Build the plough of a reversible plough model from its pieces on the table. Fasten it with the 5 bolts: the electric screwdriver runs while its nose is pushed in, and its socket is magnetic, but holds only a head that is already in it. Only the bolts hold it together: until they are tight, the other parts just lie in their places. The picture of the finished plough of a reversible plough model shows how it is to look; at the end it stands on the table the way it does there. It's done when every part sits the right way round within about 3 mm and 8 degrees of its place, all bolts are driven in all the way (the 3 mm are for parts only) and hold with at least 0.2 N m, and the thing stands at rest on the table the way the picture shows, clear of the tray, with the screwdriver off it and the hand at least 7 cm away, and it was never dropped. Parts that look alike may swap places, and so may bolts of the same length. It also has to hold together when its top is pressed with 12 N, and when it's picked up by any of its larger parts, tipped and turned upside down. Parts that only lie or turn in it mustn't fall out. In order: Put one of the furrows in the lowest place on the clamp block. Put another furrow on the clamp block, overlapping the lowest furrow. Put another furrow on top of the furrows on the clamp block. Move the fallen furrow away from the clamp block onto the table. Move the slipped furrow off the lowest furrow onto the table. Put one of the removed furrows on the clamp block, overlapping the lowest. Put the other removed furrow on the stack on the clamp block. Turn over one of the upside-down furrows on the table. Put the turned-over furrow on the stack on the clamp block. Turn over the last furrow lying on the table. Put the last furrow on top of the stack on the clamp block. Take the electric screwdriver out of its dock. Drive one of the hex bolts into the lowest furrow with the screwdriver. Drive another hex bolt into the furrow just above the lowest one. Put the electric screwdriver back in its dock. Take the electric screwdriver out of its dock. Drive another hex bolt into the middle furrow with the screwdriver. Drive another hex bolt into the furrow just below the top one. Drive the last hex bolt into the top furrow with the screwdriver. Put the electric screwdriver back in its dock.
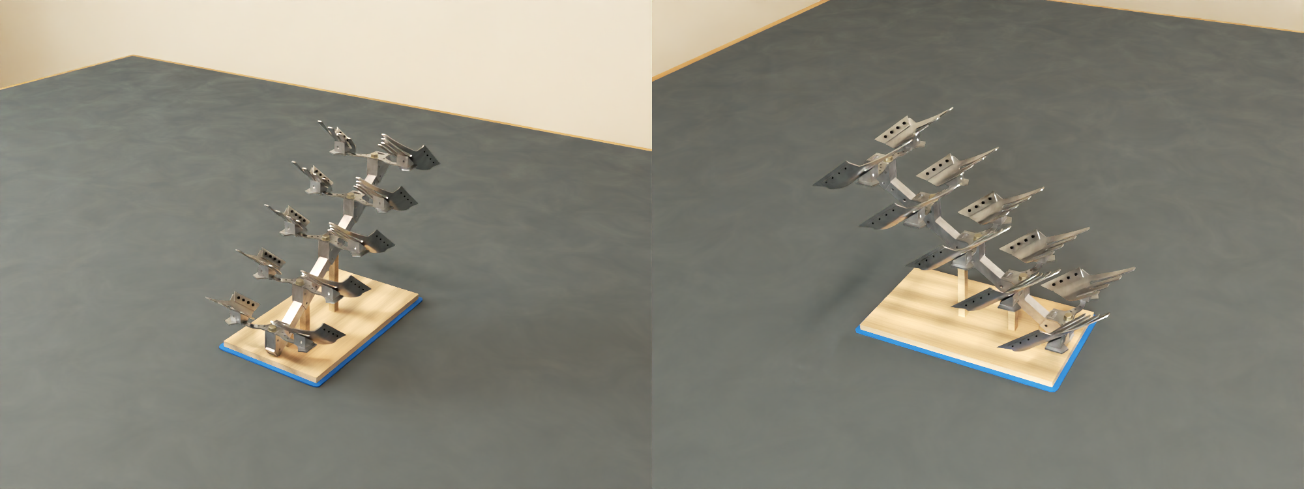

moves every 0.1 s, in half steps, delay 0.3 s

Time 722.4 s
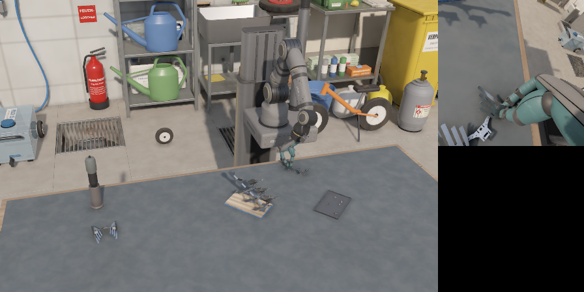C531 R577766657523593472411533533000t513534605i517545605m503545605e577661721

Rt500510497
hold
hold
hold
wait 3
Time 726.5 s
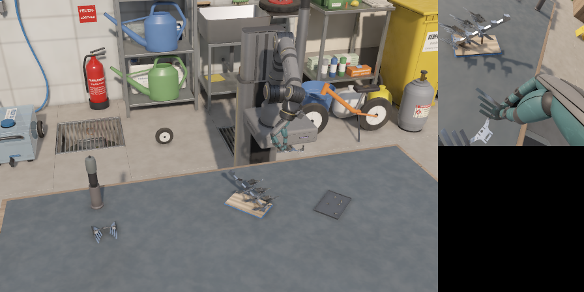C531 R566736643537591481407535487000t513535605i519544606m503545606e571657732

R458470447493450498500
R460470447493450498500
R460470447494450500500
R460468447494450500500
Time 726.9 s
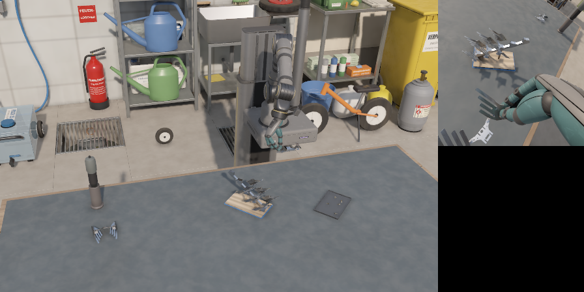C531 R560731635541591489414534462000t513535605i519544606m503545606e569658728

R461468449493450498500
R461470451493450498500t502510496
R459470449493452498500
R461470449493452498500
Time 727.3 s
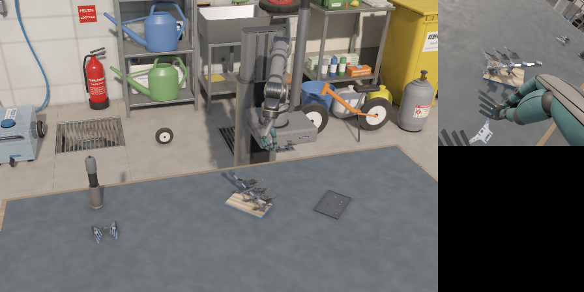C531 R554727627544590498428534439000t513535605i519544606m503545606e566660722

R462472452493454498500t501510497
R467476457493458498500
R474480468496468499500
R483486476496478499500
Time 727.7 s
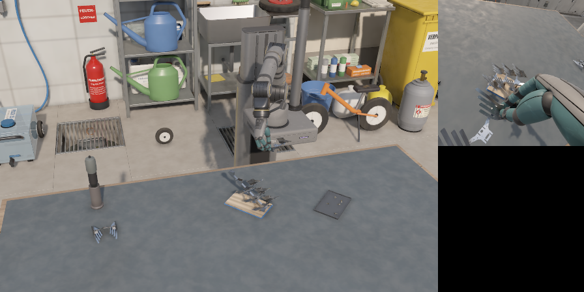C531 R548722619544590507447532421000t513535604i519544606m503545606e561664714

R490492486498486501500i499494497
hold
hold
hold
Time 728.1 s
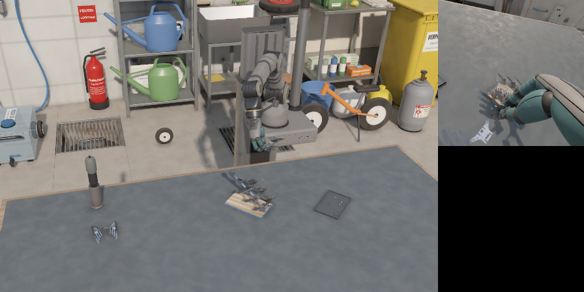C531 R544718614542590514464530412000t513535605i519544606m503545606e556670707

hold
hold
hold
hold
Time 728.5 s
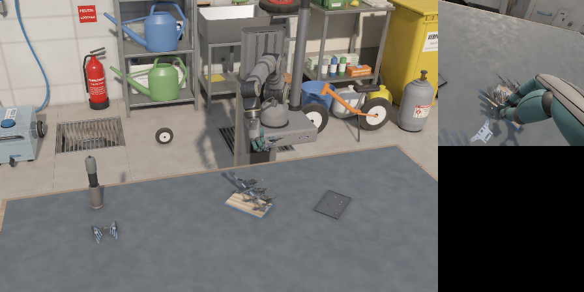C531 R543718613542590515467530410000t513535605i518544605m503545606e555671706

B503494500
B508482500
B514467500
B519455501
B523449501
B523448501
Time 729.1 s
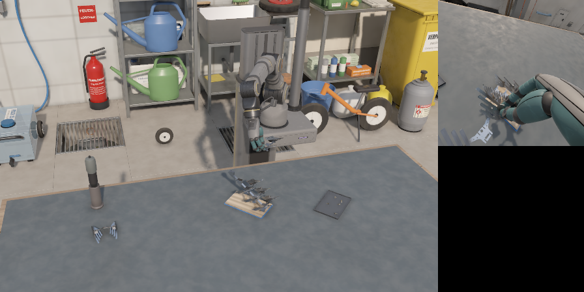C531 R541718611541590514467529410000t513535605i518544605m503545606e552671704

B521453500
B516463500
B510477500
hold
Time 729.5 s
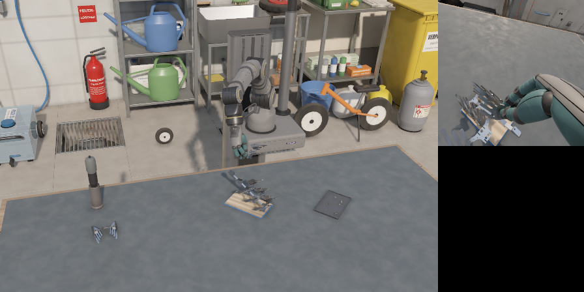C531 R524718597542590515467530410000t513535605i518544605m503545606e536671691

hold
hold
hold
hold
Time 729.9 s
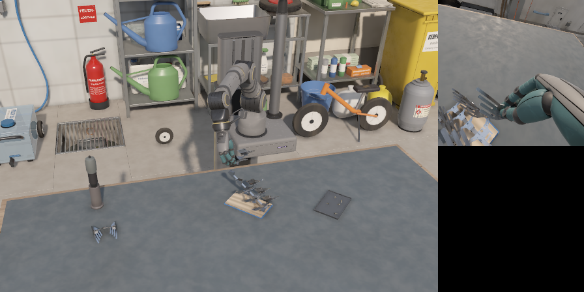C531 R515718590542590515467530410000t513535605i518544605m503545606e527671683

Rm501496498
hold
hold
Rm500496498
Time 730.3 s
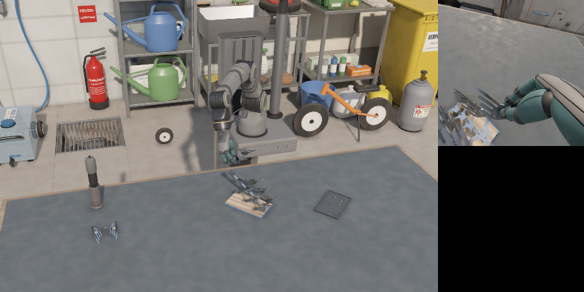C531 R515718590542590515467530410000t513535605i518544605m503545605e527671683

hold
hold
hold
hold
hold
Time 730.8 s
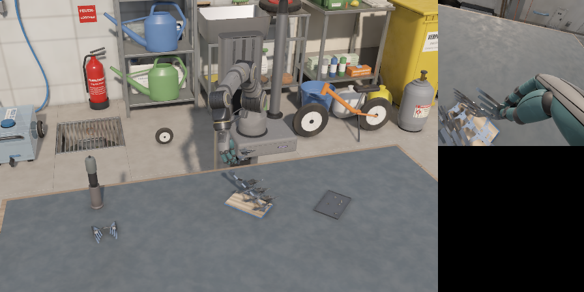C531 R515718590542590515467530410000t513535605i518544605m504545605e527671683

hold
R500508500
R500518500
R500538500t502510496
R500558500
R499574502
R499580502
R499572502
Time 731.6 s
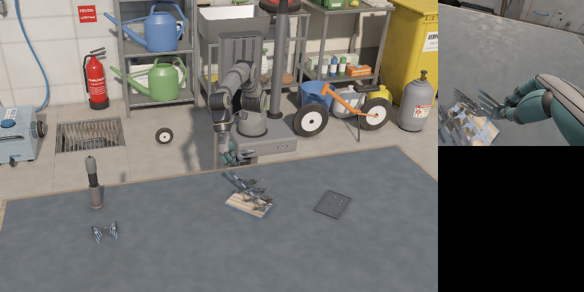C531 R515720590542590515467530410000t513535605i518544605m504545605e527671683

R500556500
R500534500
Rt501509497
hold
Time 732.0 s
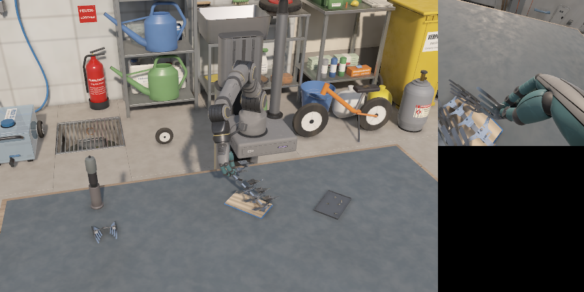C531 R515732591542590515468530410000t514535604i518544605m504544605e527672683

hold
Rt501510497
hold
hold
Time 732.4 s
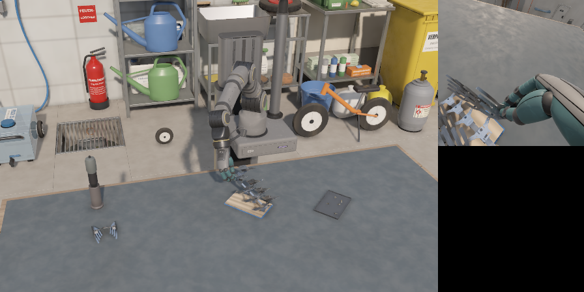C531 R515737591542590515467530410000t514535605i518544605m504544605e526672683

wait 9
Rt500510496
hold
hold
hold
hold
hold
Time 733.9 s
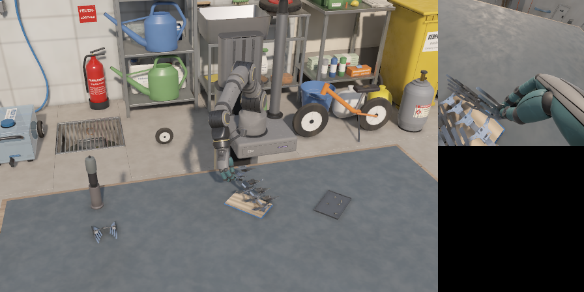C531 R515737591542590515467530410000t513535605i518544605m504544605e526672683

Ri499495498
hold
hold
Ri499494498
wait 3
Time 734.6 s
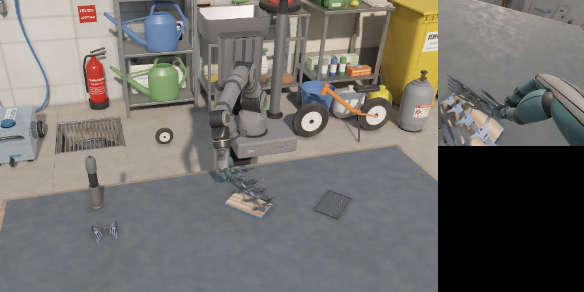C531 R515737591542590515467530410000t513535604i518544605m504544605e526672683

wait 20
Rt500509497
hold
hold
hold
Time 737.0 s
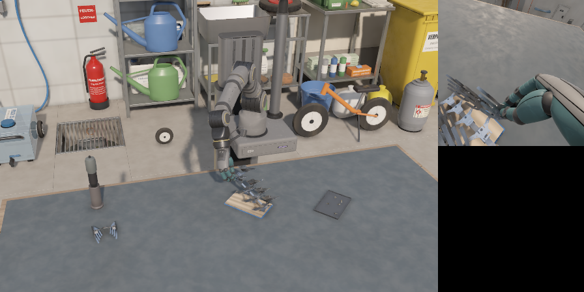C531 R515737591542590515467530410000t513536604i518544606m504544605e526672683

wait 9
R500506500
R500514500
R501524502498500499500
R501528502
R500526500
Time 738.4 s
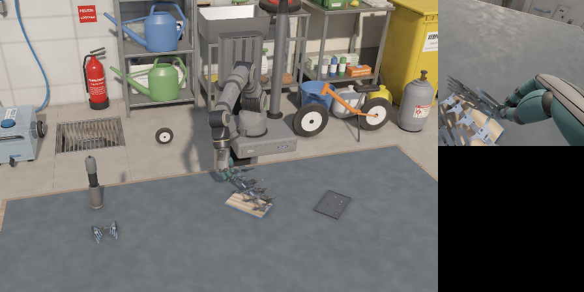C531 R515737591542590515467530410000t513535605i518544605m504544605e526672683

R500520500
R499512498
R498506501
R500504500
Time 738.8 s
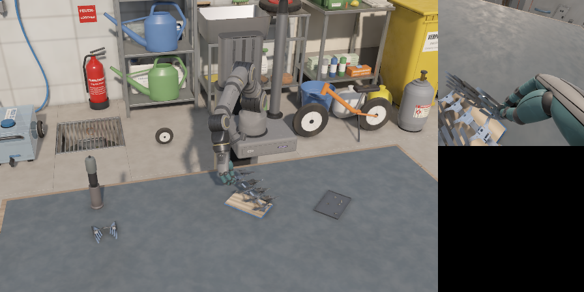C531 R515741591542590514468529410000t513535605i518544605m504544605e526673682

R501502502499500498500
hold
R501502502
R501502502
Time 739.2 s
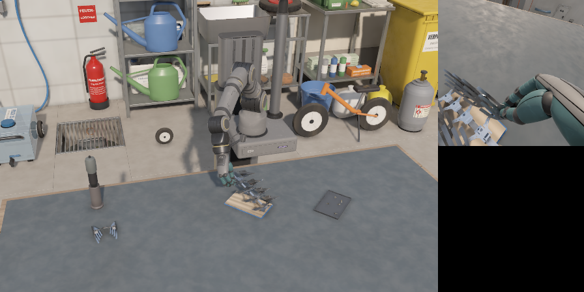C531 R515742591542590514468529410000t513535605i518544605m504544605e525673682

hold
hold
R499500498498500499500
hold
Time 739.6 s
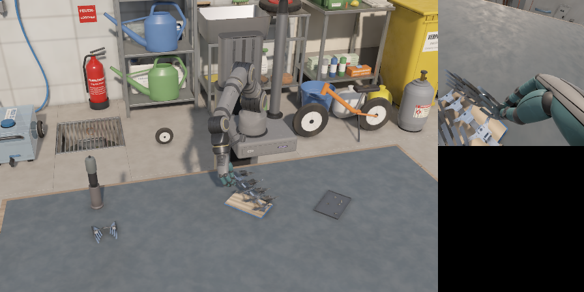C531 R515743591543589513468529410000t513535605i518544606m504544605e525673682

hold
R499500498
hold
hold
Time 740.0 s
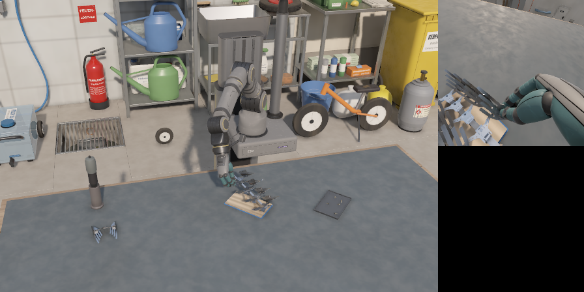C531 R515743591544589513468529410000t513535605i518544606m504544605e525673683

Rt501510496m500497499
hold
hold
hold
Ri500495498
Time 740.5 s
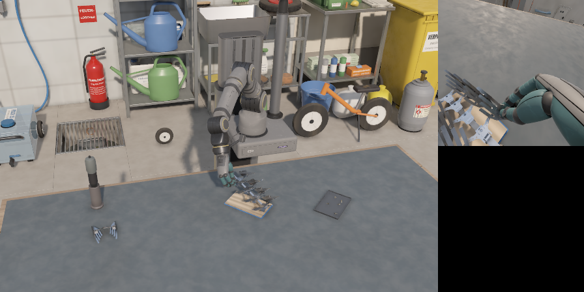C531 R515743591544589513468528410000t513535605i518544605m504544605e525673682

hold
hold
hold
hold
hold
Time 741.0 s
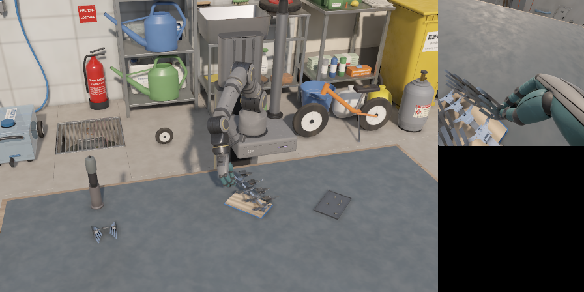C531 R515743591544589513468528410000t513535605i518544605m504544605e525673682

hold
Rm500497498
hold
hold
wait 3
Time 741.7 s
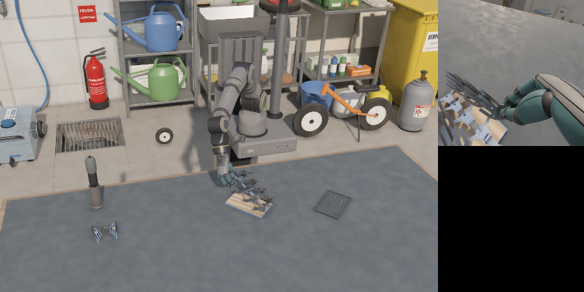C531 R515743591544589513468528410000t513535605i519544605m503544605e525673682

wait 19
Ri499495498
hold
hold
hold
hold
hold
hold
hold
hold
R498500501496502499500
R498500501493502498500
R499500502488502495500
R501500502488502495500
R500500500490502494500
hold
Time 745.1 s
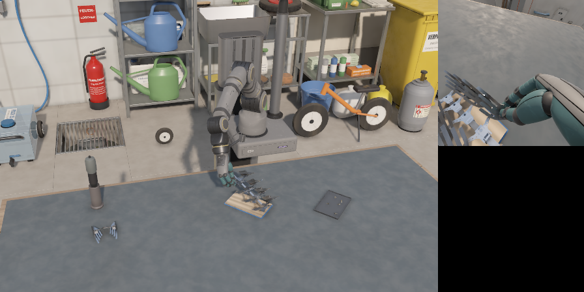C531 R515743591544589510468527409000t513535605i518544605m503544605e525672683

R502502499497500497500
R502502499497500497500
R502502499497500497500m500497499
R503502497496500495500
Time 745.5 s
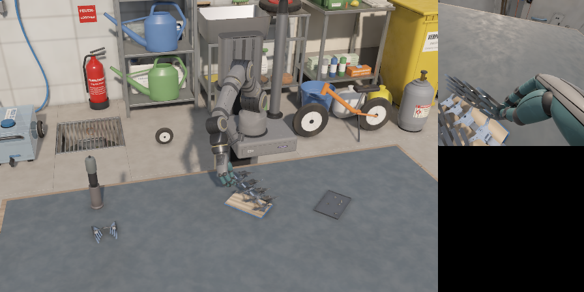C531 R515743591547588506468523408000t513535604i518544605m503544605e524671685

R501502498496500495500
R499502498496500493500t500510497
R498502501496500493500
R498502501496500493500
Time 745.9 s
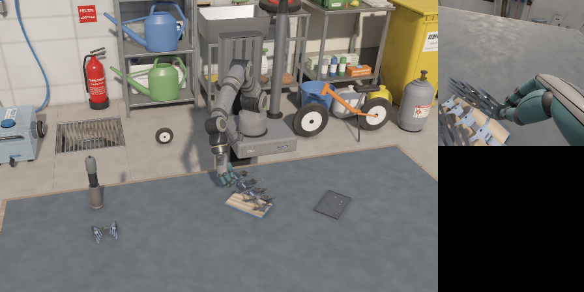C531 R516743591549587504468522408000t513535604i518544605m503545605e523671685

R498502501496500493500
R498502501496500493500
hold
hold
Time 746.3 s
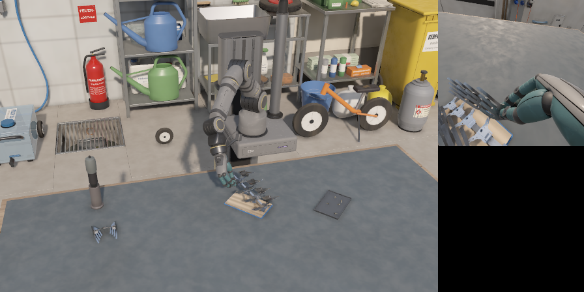C531 R516743591552585503469521407000t513535605i518545606m503544605e522671686

hold
hold
hold
hold
